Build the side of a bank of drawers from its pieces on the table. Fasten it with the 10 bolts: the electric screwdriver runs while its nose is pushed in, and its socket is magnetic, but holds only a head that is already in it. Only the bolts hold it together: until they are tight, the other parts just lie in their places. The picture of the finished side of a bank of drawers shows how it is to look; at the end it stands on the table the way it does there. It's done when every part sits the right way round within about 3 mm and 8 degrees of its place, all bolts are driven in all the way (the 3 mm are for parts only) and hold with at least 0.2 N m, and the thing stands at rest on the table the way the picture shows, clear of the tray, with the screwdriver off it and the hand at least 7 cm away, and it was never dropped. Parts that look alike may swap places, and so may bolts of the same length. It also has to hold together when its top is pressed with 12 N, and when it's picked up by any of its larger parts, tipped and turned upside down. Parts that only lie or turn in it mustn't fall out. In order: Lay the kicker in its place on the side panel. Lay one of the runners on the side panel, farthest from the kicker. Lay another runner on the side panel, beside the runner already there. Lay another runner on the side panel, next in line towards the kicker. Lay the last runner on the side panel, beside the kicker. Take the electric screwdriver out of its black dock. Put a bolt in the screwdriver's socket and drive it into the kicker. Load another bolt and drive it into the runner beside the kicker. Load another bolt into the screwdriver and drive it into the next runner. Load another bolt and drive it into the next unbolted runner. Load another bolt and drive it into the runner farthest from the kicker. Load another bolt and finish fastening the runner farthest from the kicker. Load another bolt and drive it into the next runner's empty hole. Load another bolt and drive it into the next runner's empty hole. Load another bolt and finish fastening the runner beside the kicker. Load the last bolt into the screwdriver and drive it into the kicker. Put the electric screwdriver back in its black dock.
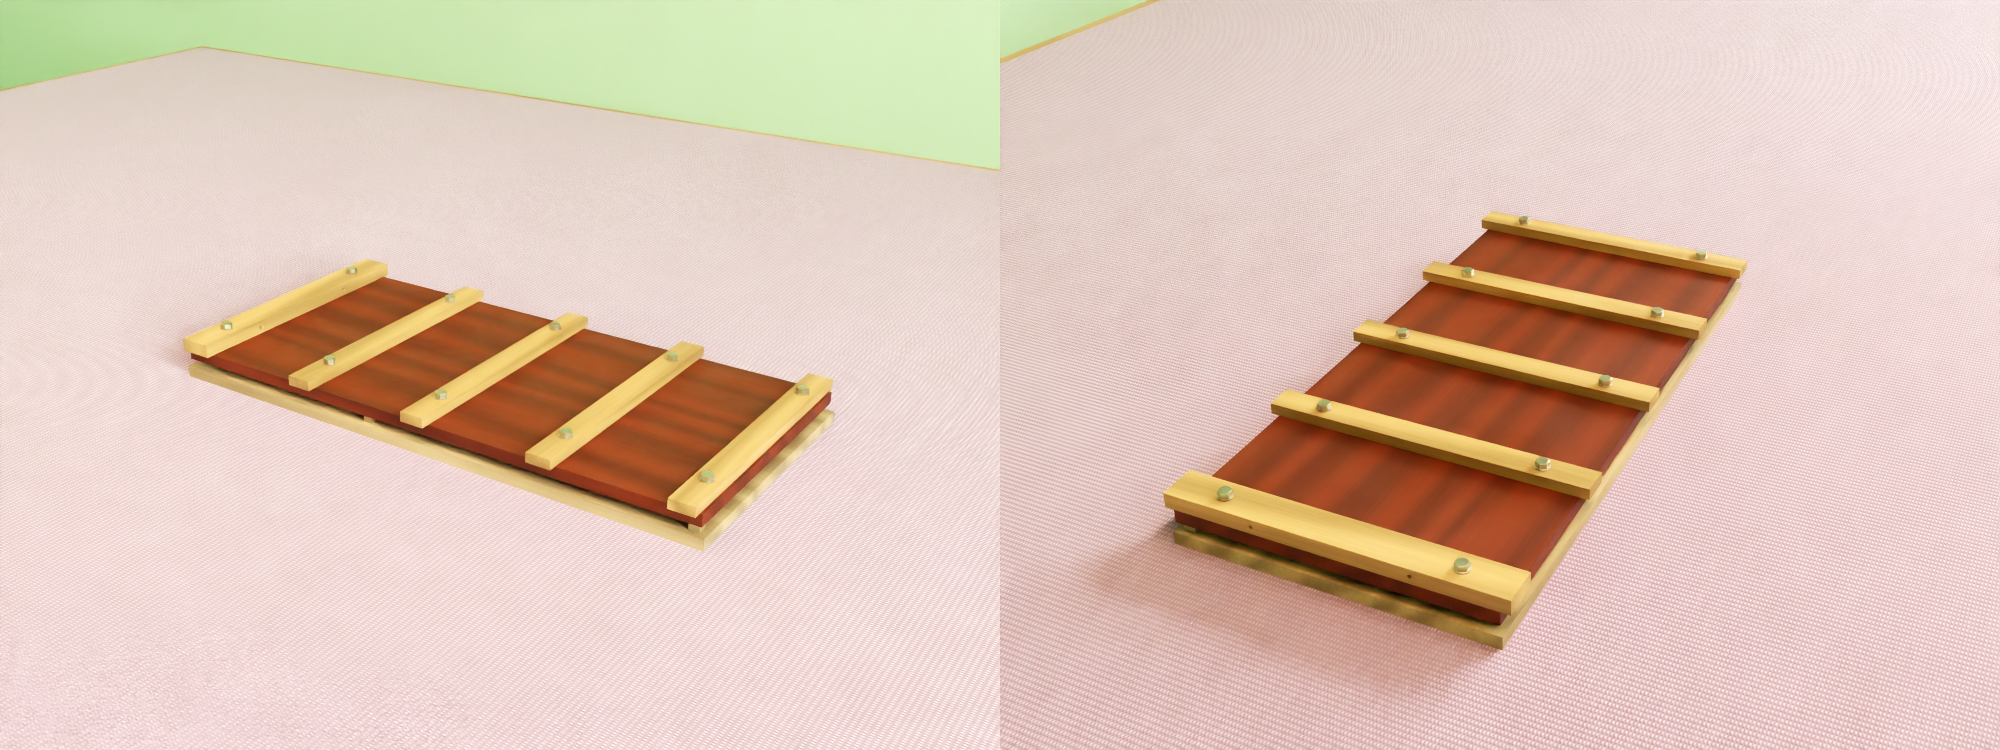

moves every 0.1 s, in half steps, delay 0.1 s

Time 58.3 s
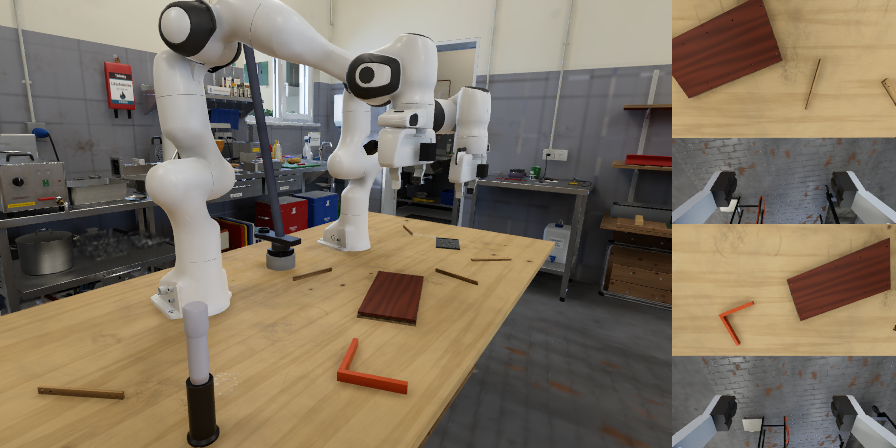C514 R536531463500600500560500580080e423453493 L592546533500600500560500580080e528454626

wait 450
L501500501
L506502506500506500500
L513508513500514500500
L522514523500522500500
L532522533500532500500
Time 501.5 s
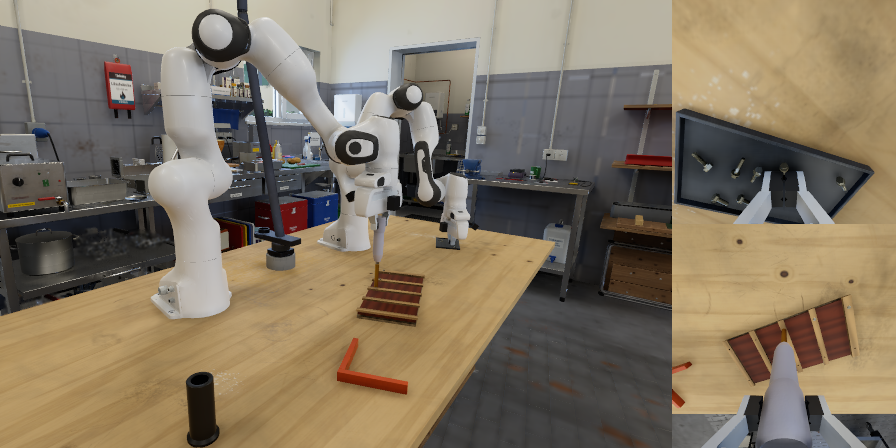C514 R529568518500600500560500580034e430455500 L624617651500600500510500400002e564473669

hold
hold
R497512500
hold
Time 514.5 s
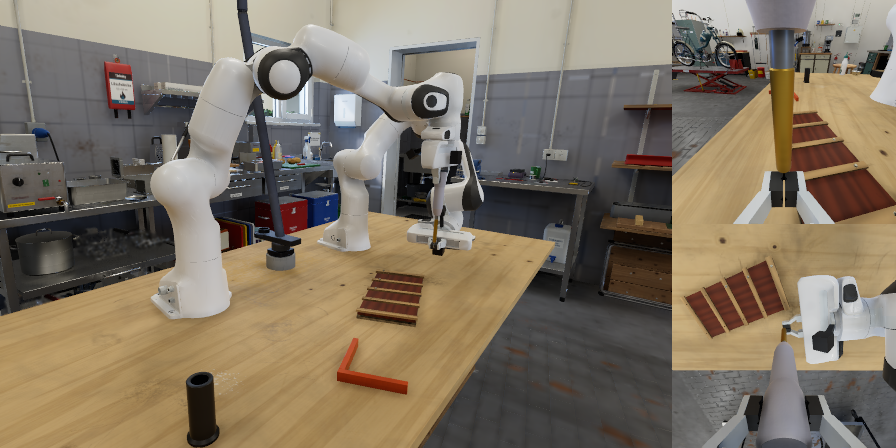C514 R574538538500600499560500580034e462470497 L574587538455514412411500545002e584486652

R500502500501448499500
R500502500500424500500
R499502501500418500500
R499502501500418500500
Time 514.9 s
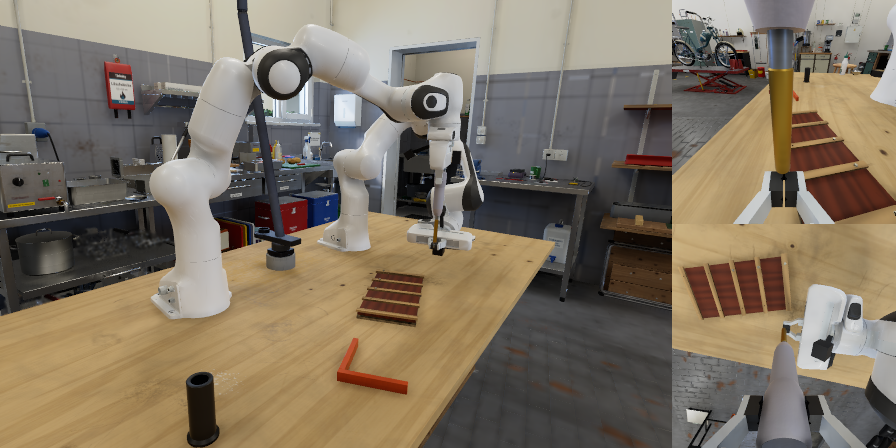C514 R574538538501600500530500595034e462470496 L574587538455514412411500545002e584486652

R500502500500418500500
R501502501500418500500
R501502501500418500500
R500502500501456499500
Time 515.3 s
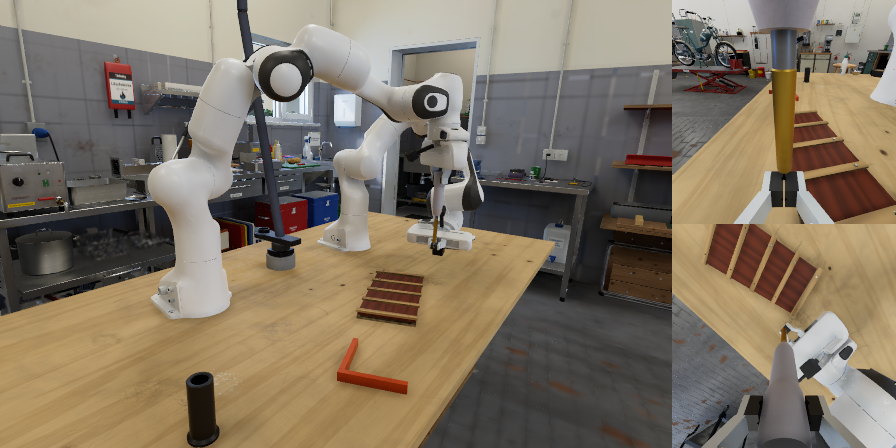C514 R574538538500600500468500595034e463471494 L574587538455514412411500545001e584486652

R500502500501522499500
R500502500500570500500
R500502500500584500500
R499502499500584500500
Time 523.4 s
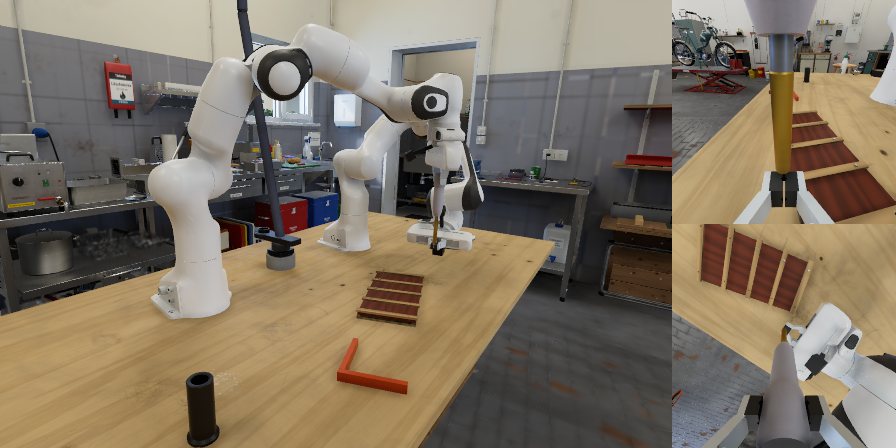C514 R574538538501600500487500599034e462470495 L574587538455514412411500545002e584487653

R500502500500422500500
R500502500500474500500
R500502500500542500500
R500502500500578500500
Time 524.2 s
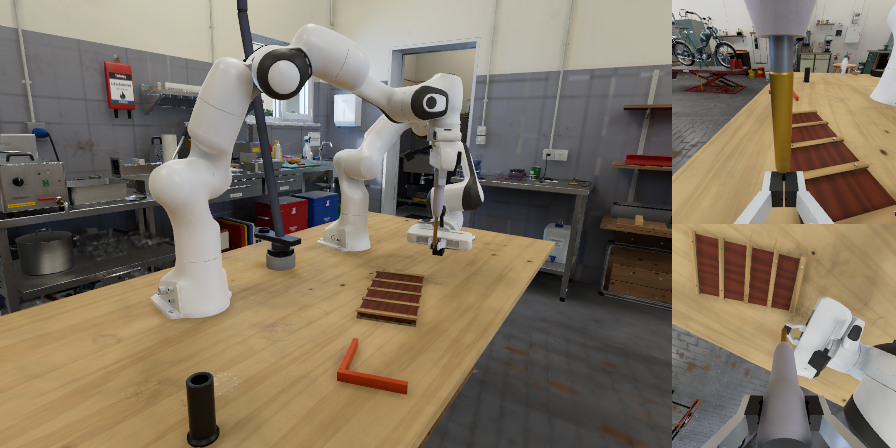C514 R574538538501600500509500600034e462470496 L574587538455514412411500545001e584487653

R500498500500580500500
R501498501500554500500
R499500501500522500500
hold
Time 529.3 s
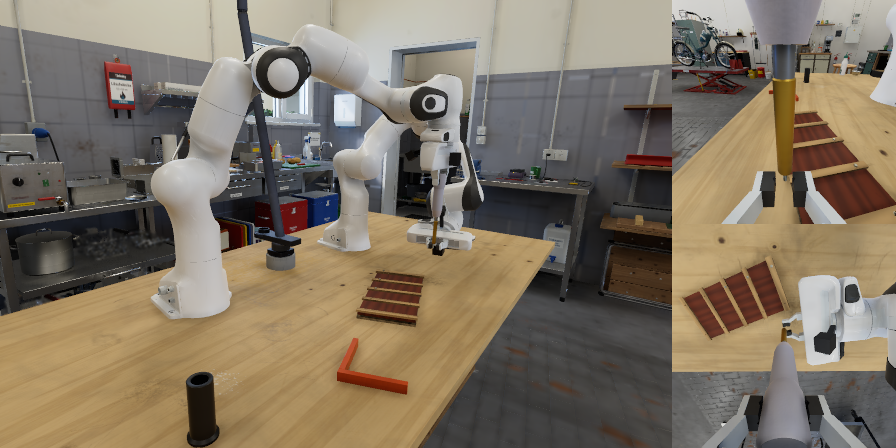C514 R574539538500600500560500580034e462470498 L574587538455513412411500545014e584487653

hold
hold
hold
hold
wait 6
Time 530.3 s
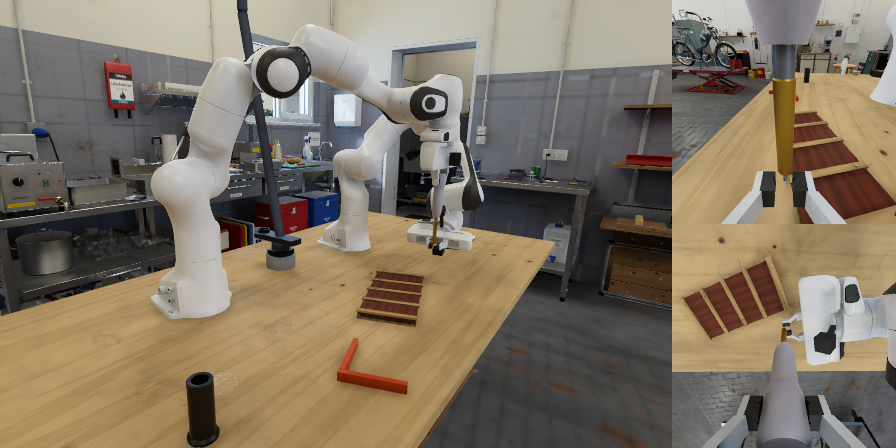C514 R574539538500600500560500580034e462470498 L574587538455513412411500545014e584487653

hold
hold
hold
hold
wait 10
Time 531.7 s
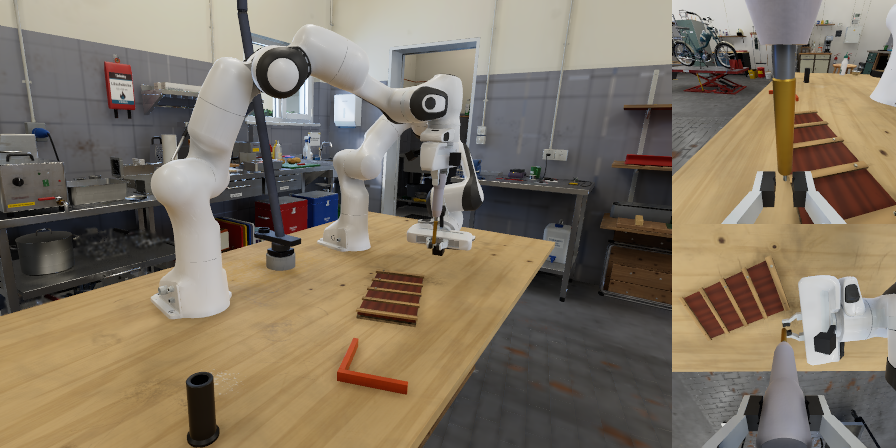C514 R574539538500600500560500580034e462470498 L574587538455513412411500545014e584487653

hold
hold
hold
hold
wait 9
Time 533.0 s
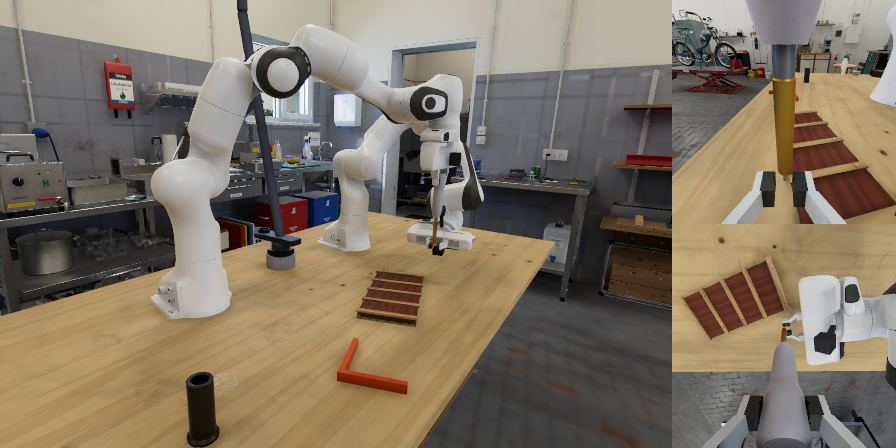C514 R574539538500600500560500580034e462470498 L574587538455513412411500545014e584487653

hold
hold
hold
hold
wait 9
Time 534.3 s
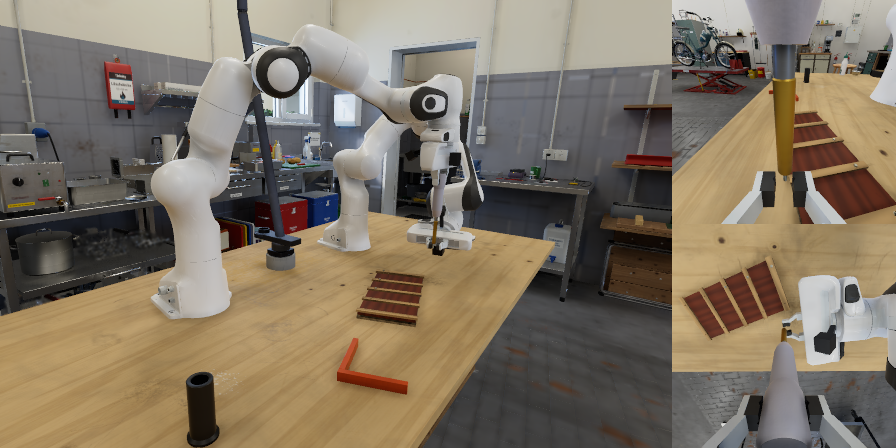C514 R574539538500600500560500580034e462470498 L574587538455513412411500545014e584487653

hold
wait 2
L501500501
R500498497 L503500506
R496500493 L507498513
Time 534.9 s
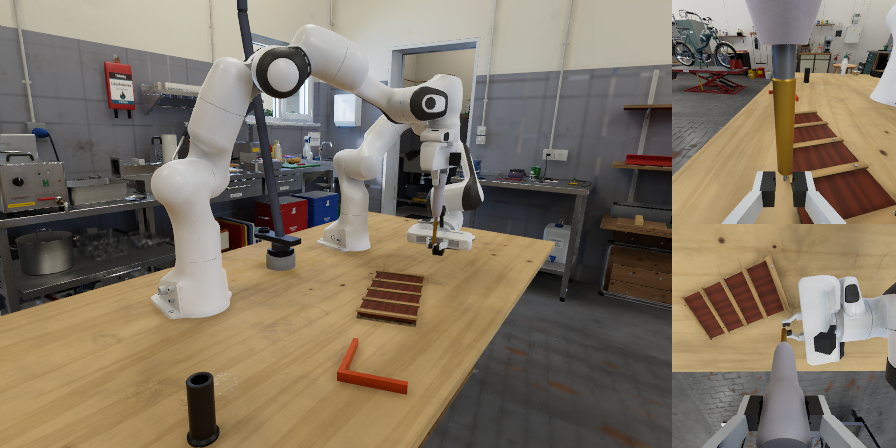C514 R574539538500600500560500580034e462470498 L574587538455513412411500545014e584487653

R487502484 L511496523500500494500
R476504476 L514496534499502487500
R459506464 L518496547499504479500
R444510454 L522496557498506469500
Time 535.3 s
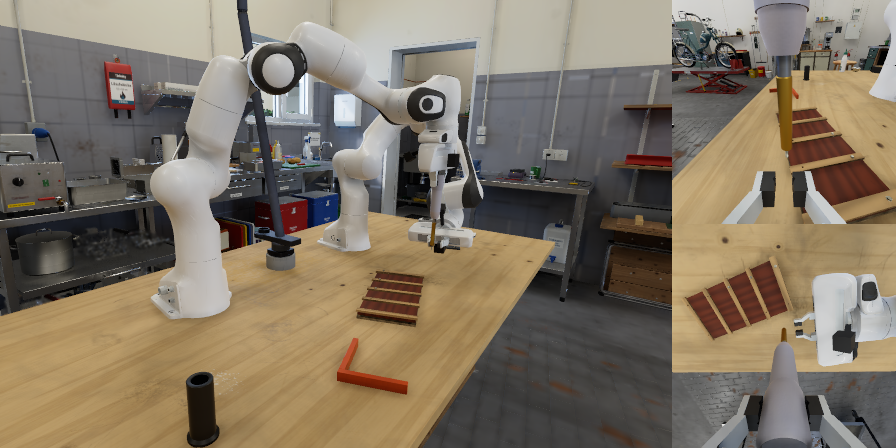C514 R571540535501600500560500580034e459468497 L576586542455515412411505546014e581483655

R427510445 L525492565496510456500
R416512440 L523492570496514448500
R414512438 L523492572496518439500
R416514440 L522496574497522433497e429448494
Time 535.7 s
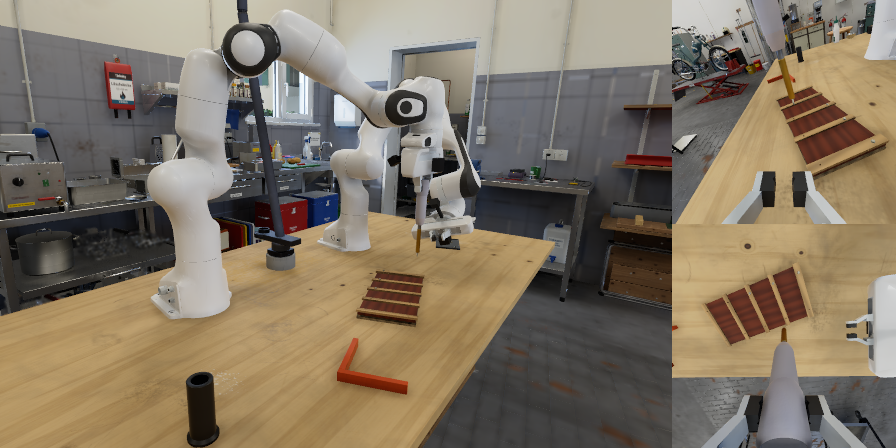C514 R557543524501600500560499580034e443459496 L581585556456527414420532551014e570473657

R417514441 L523500575497526433507
R417512441 L523502575498528435500
R417512441 L522504574499532436500
R423514444 L523506572498534438500
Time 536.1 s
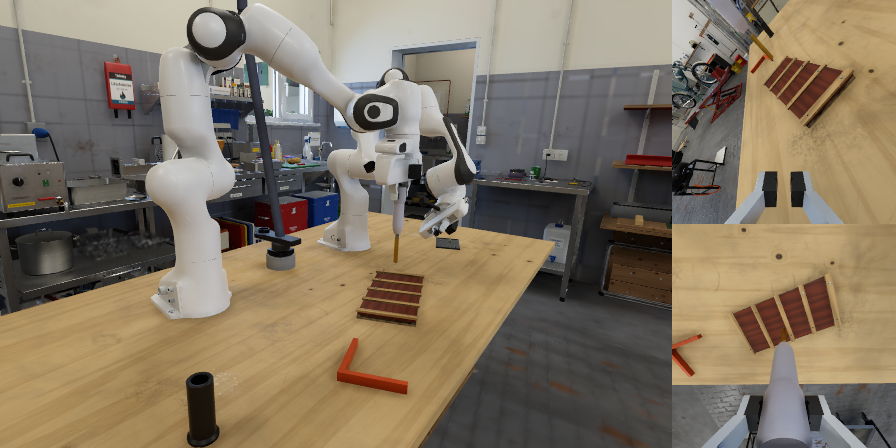C514 R541546513501600500560499580034e426454500 L585584570458543420450563560011e555463655

R438526457 L525506574499538439500
R457538470 L526506575501540441500
R476544487 L527508577501542443500
R492542494 L529510575503544446503
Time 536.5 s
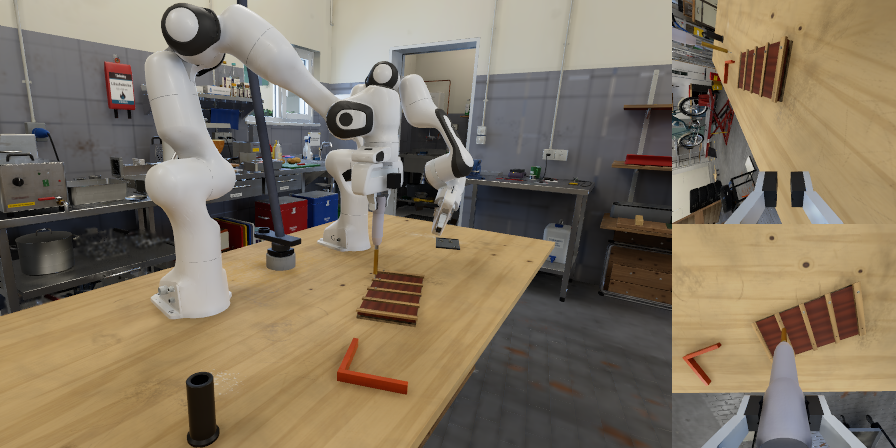C514 R525552501501600500560499580034e415453503 L591586588464563431507576565011e544456643

R499532499 L530512574505546448500
R501520499 L529514572505550448500
R501506501 L529514575505552451495
L527516574508554453500
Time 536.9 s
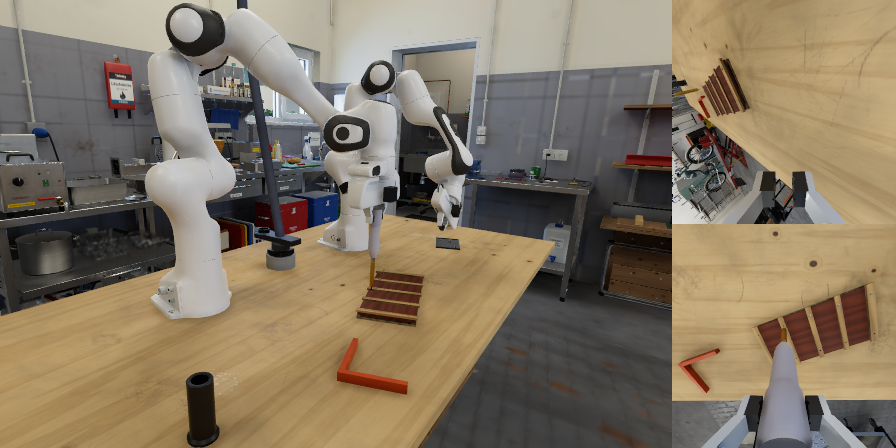C514 R524559501500600500560500580034e418453502 L597588604470577444557562554014e539455634

R500498500 L525518577509554458500
L522520577510556459500
L520522575510558462500
L522524574512560463492
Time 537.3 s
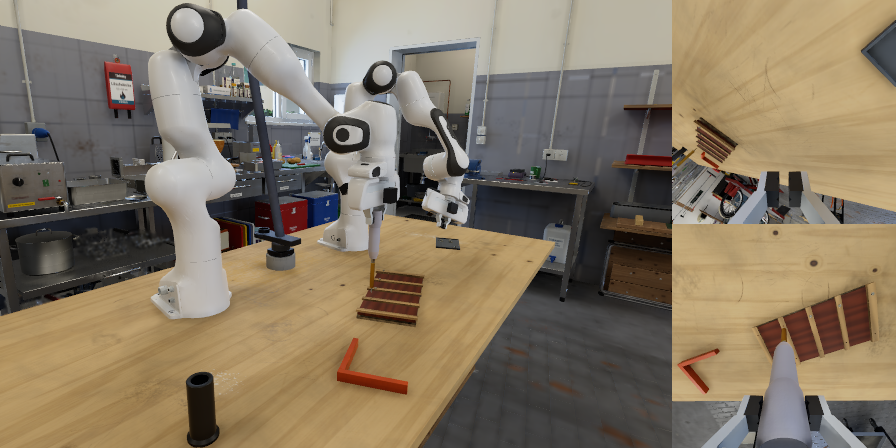C514 R524560500501600500560500580034e418453501 L603592621477588459590535525008e539455637

L522526571515560466500
L522528571516562468500
L525528571517564472500
L525530568517564475500
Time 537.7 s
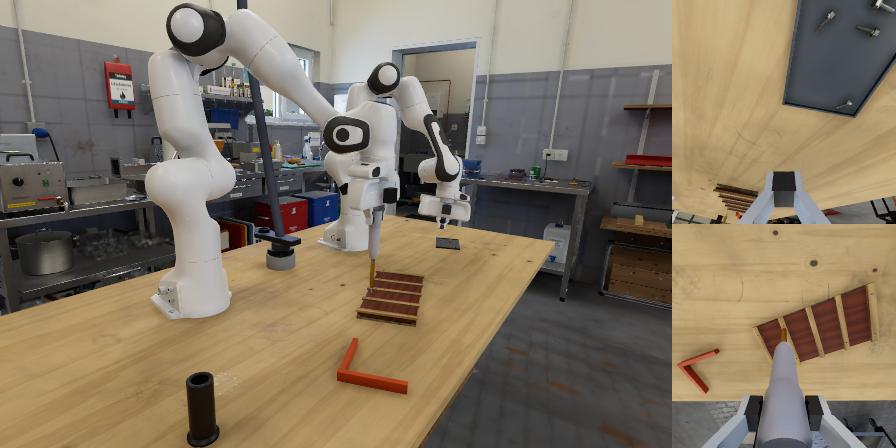C514 R524560500501600500560500580034e418453501 L607597637486596476598510482000e543457649

L523532564517560478500
L521534558517554480500
L516536548516546485500
L512536538511536489500
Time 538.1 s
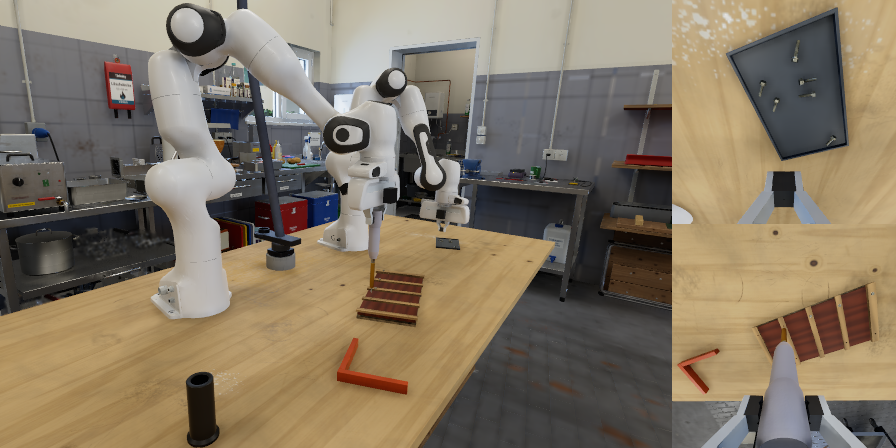C514 R524560500501600500560500580034e418453501 L613604651495600492581500441000e549461660

L510532527509524492500
L507526516507516496500
L504518507504508499500
L500512503
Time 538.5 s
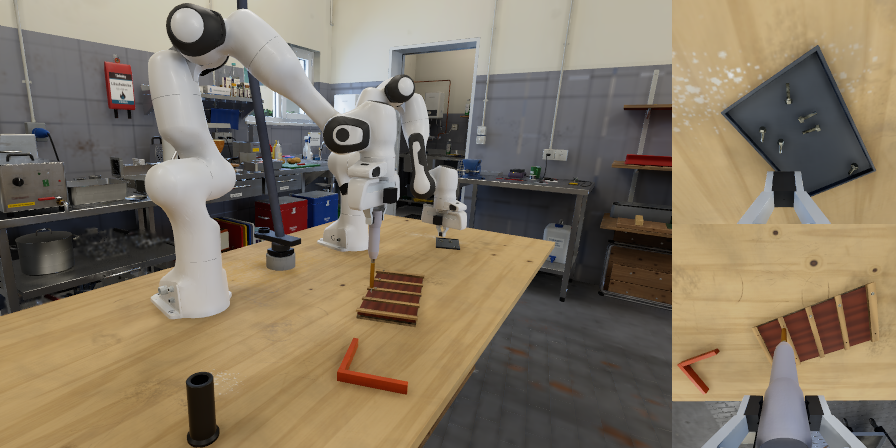C514 R524560500501600500560500580034e418453501 L615611657500600500566500425000e555465665

hold
hold
hold
hold
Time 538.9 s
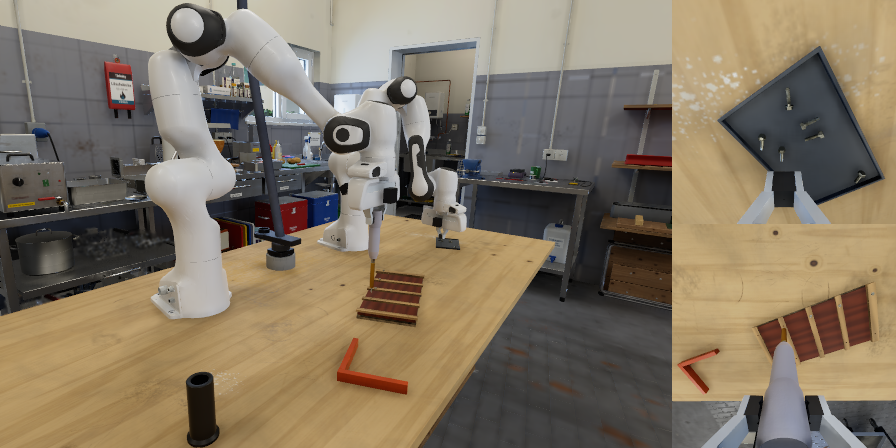C514 R524560500500600500560500580034e418453501 L615612658500600500566500424000e557466665

hold
hold
hold
hold
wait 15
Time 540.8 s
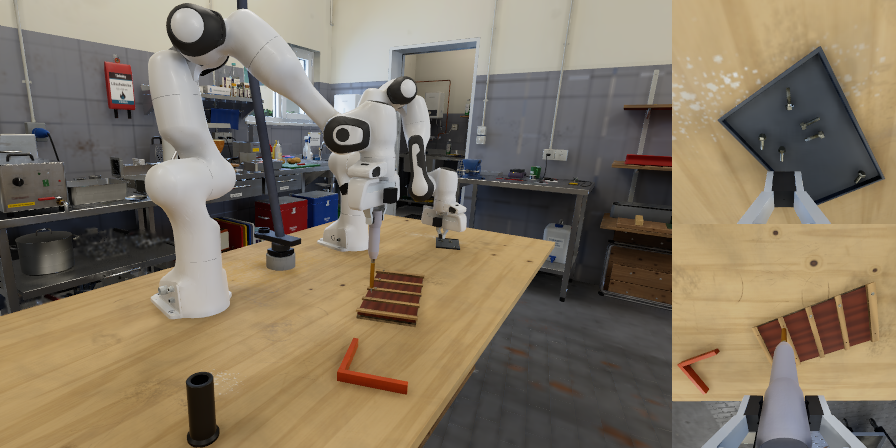C514 R524560500500600500560500580034e418453501 L615612658500600500566500424000e557466665

hold
hold
hold
hold
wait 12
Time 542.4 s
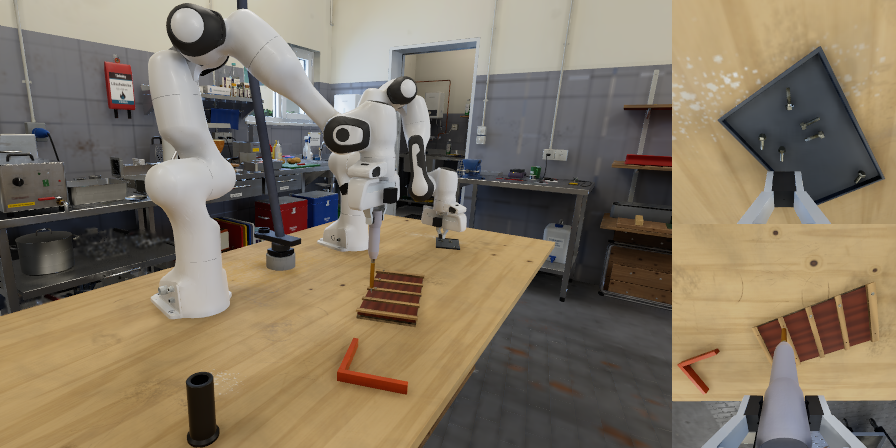C514 R524560500500600500560500580034e418453501 L615612658500600500566500424000e557466665

hold
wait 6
L501502501
R500504500 L501504504
R499510499 L503508509
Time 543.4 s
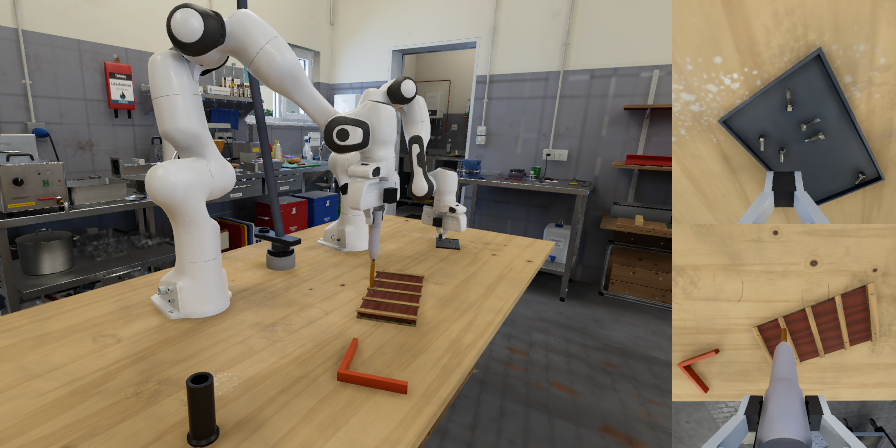C514 R524560500501600500560500580034e418453501 L615612658500600500566500424000e557466665

R499516499 L506510509
R499518499 L504512507
R499516499 L501510504
R501510499 L499506501
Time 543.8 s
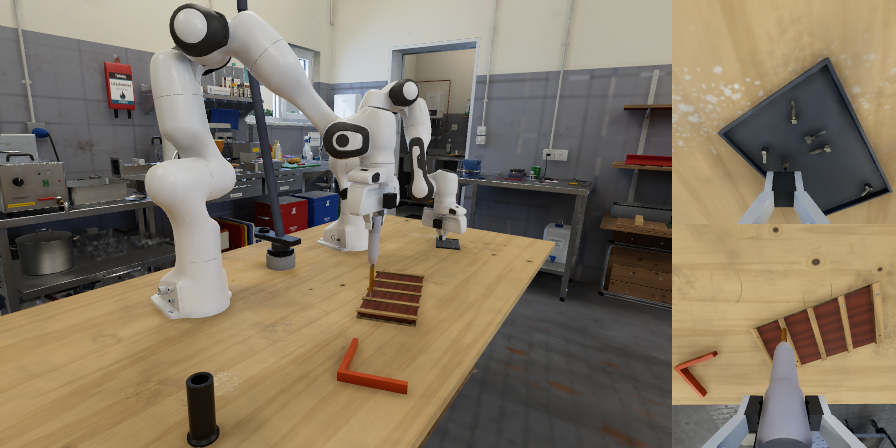C514 R524563500500600500560500580034e420453501 L615615660500600500566500425000e559468667

R503508500 L499504499
R500508500 L499504499
R500506500 L500504500
R500504500 L503504500
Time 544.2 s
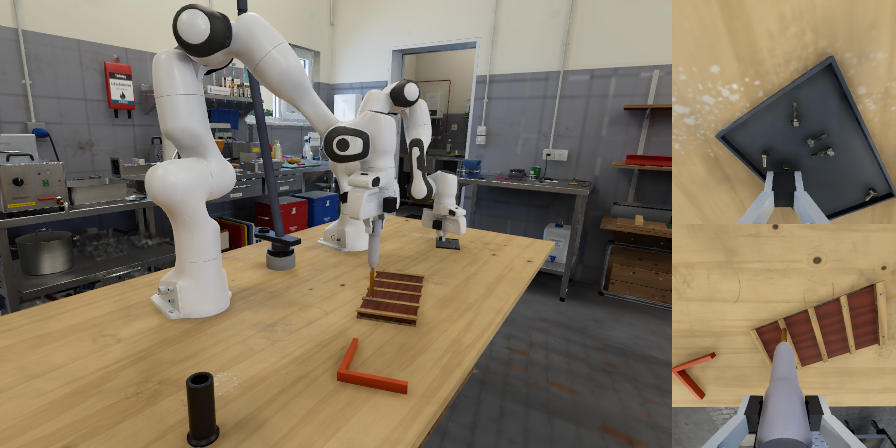C514 R524566500500600500560500580034e422453500 L615615660500600500566500424000e560469667

L509504497
L514502497
L511502497
L506502500
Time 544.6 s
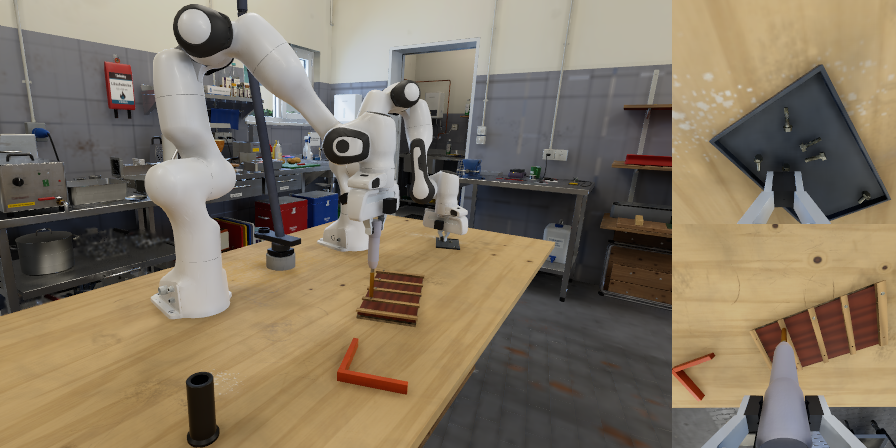C514 R524566500501600500560500580034e423453500 L617615659500600500566500424000e560469667

L500494500
L499486499500500500514
L493482496500500500508
L486486491500500500500
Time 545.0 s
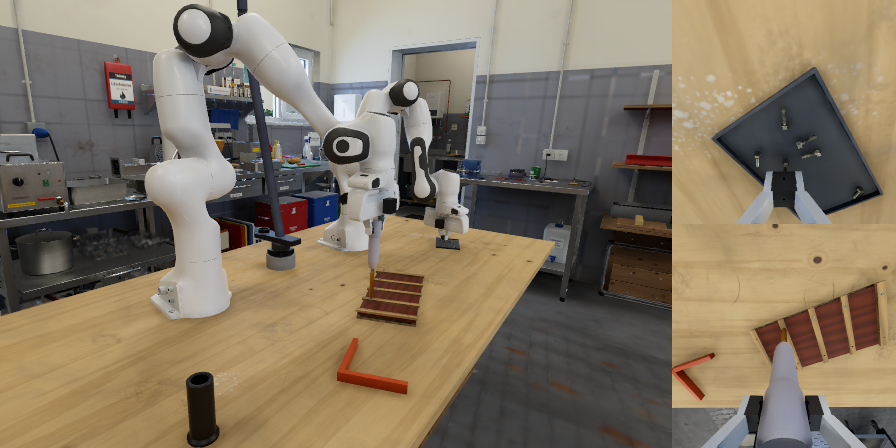C514 R524566500501600500560500580034e422453500 L617614659500600500565500424006e559469667

L489492491
hold
hold
hold
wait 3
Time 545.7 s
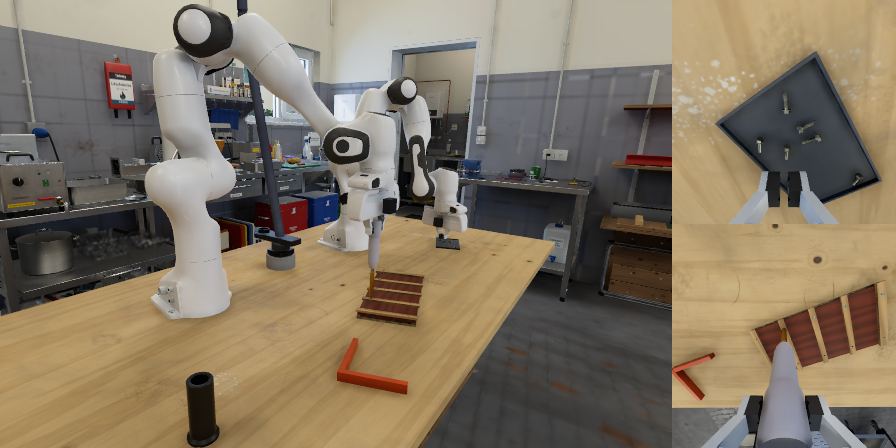C514 R524566500501600500560500580034e422453500 L616612658500600500566500424006e557467665

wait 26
R500500500 L500502500
R500504500 L503506500500502500500
R499510499 L506512500500504500500
R497514500 L504516499
R497514500 L501516499500502500500
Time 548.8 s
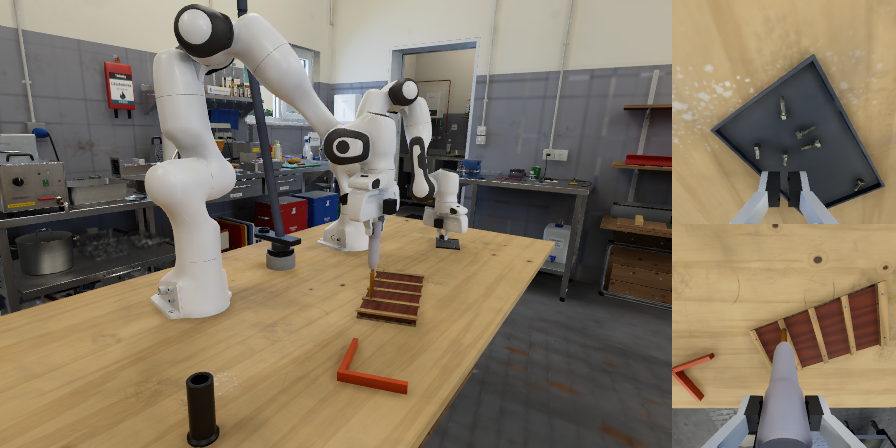C514 R524567500501600500560500580034e423454500 L616614658500600500564500423006e559468666

R500512500 L501510501
L501508499
L500506500
R497512500 L500504500
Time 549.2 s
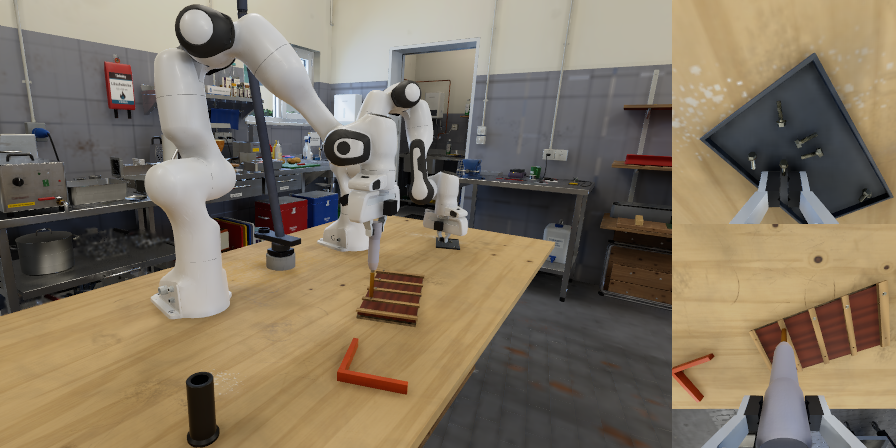C514 R524567500500600500560500580034e424454500 L616616658500600500564500423006e561470667

L500502500
L500504500
hold
hold
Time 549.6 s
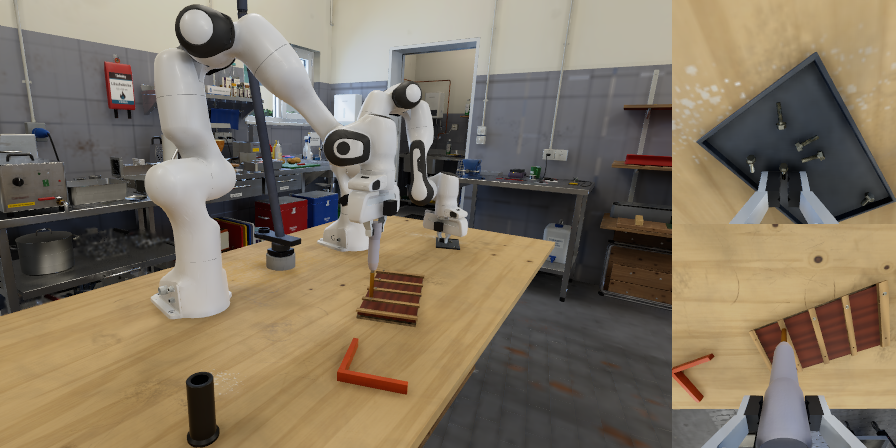C514 R524567500500600500560500580034e424454500 L617617658500600500564500423006e562470667

L500498500500500500494
hold
L500500500
hold
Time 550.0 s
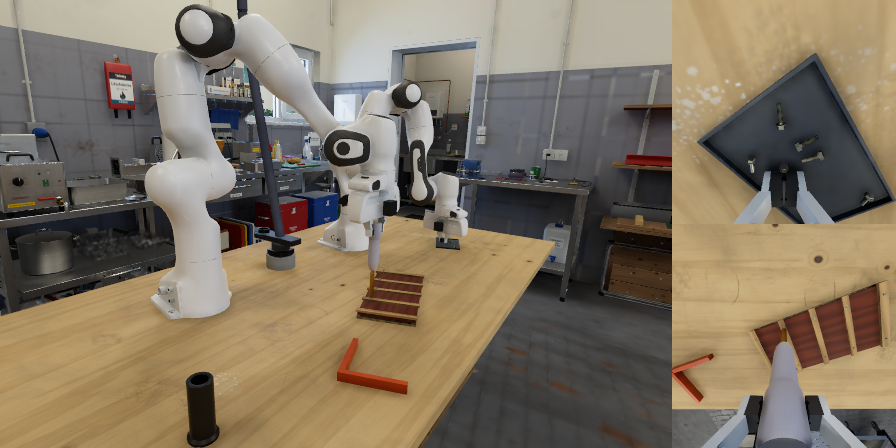C514 R524567500500600500560500580034e424454500 L617617658500600500564500423002e562470667

hold
hold
hold
R497510500
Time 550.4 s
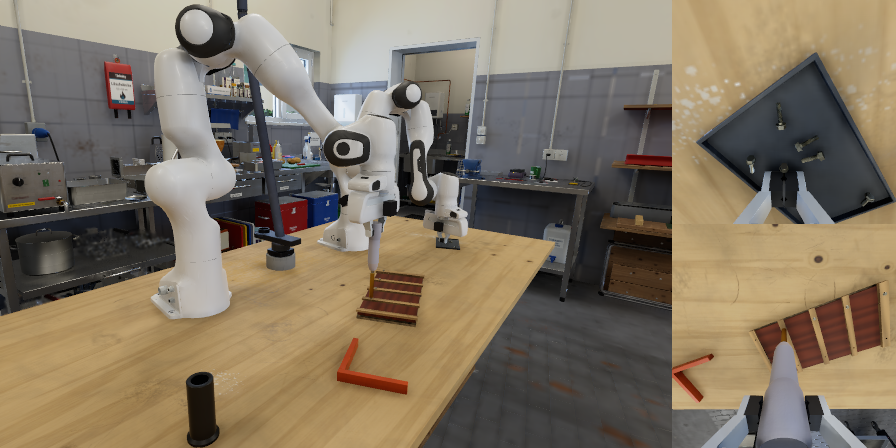C514 R524568500500600500560500580034e424454500 L617617658500600500564500423002e562470667

hold
hold
hold
R499510499
